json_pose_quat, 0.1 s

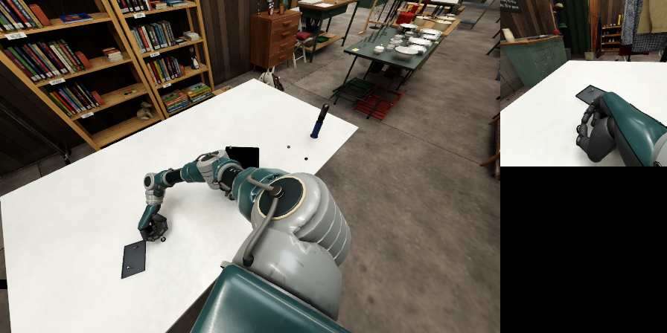R 484 -79 20, -62 26 -75, 33 94 6, 0, tips 17 37 106, 19 54 108, 6 44 69, -10 41 62, -21 40 56. Base. Head -64 52. Camera 87 -71 715, 27 -55 -79, -90 -44 0
{"arm": {"position": [0.484, -0.079, 0.020], "rotation": [0.347, -0.145, -0.923, -0.085], "gripper": 0.000, "thumb": [0.017, 0.037, 0.106], "index": [0.019, 0.054, 0.108], "middle": [0.006, 0.044, 0.069], "ring": [-0.010, 0.041, 0.062], "little": [-0.021, 0.040, 0.056]}, "base": [0.000, 0.000, 0.000], "head": [-1.114, 0.909]}

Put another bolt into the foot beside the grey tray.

{"arm": {"position": [0.485, -0.078, 0.019], "rotation": [0.346, -0.144, -0.923, -0.085], "thumb": [0.018, 0.038, 0.106], "index": [0.019, 0.052, 0.107], "little": [-0.022, 0.040, 0.055]}}
